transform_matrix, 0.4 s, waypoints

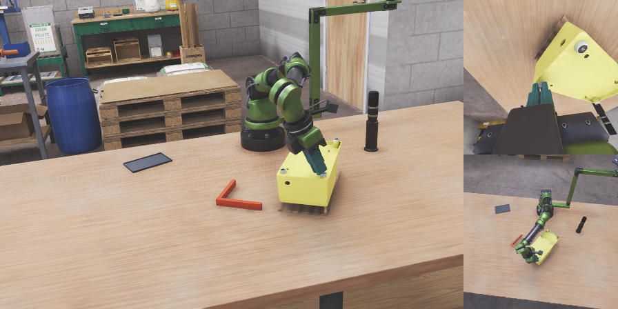R 560 -14 139, -7 40 -92, -98 -18 0, 6. Camera 1510 -410 604, -91 17 -38, 21 97 -7
matrix: 0.163 -0.984 -0.068 0.560 -0.901 -0.177 0.395 -0.014 -0.401 -0.003 -0.916 0.139; gripper: 0.006

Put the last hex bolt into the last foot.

matrix: 0.162 -0.984 -0.069 0.560 -0.901 -0.176 0.396 -0.011 -0.402 -0.002 -0.916 0.134; gripper: 0.000
